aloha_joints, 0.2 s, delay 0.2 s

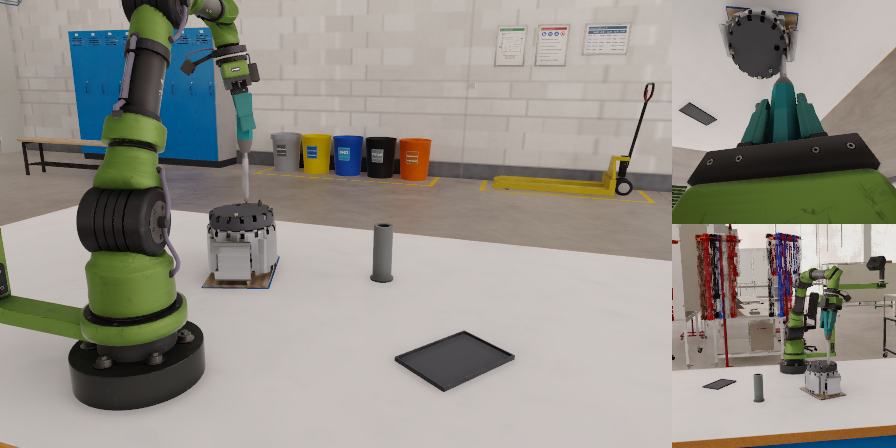R joints -14 22 1 69 -45 105 39, 458 76 303, 9 -18 -98, 83 55 -2, 36. Camera -504 -452 383, 91 31 -26, 33 -94 1
[-0.242, 0.387, 0.024, 1.197, -0.790, 1.836, 0.677, 0.38]

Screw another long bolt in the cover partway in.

[-0.273, 0.422, -0.018, 1.143, -0.822, 1.926, 0.842, 0.00]
